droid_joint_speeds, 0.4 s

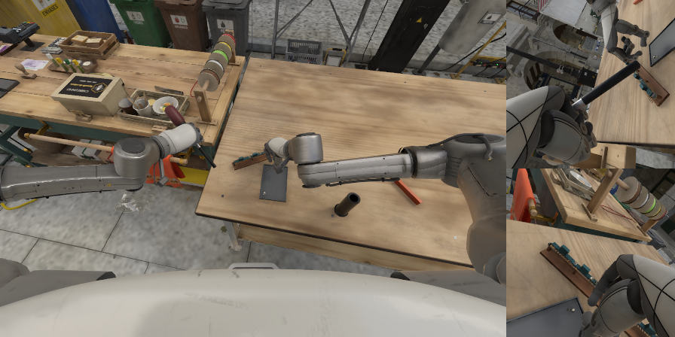R joints 50 47 -88 117 15 -56 72, 540 -73 44, 0 0 -100, 85 52 0, 2, tips 18 38 122, 19 64 124, 7 47 80, -11 43 71. L joints 39 70 -79 120 -30 -30 63, 569 194 140, 62 2 -78, -43 85 -32, 0, tips 23 -66 114, 22 -45 69, 6 -43 69, -11 -39 64. Torso joints 755. Base. Head 0 58. Camera 124 1 679, 53 0 -85, 0 -100 0

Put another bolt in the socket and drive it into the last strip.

[0.00, 0.00, 0.00, 0.00, 0.00, 0.00, 0.00, 0.99, 0.000, 0.000, 0.000, 0.000, 0.000, 0.000, 0.000, 0.000, 0.000, 0.000, 0.000, 0.000, -0.13, -0.31, 0.21, -0.43, 0.12, 0.70, 0.19, 1.00, 0.000, 0.000, 0.000, 0.000, 0.000, 0.000, 0.000, 0.000, 0.000, 0.000, 0.000, 0.000, 0.000, 0.000, 0.000, 0.000, 0.00, 0.00]
